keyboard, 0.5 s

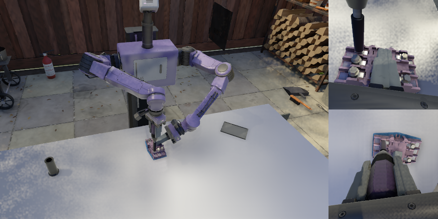R -10 791 817, 0 100 0, -63 0 78, 34. L -2 908 864, -86 41 -31, -34 0 94, 0. Base. Camera 958, 3 62 78, 100 -4 0

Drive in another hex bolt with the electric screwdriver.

R> f4 x34
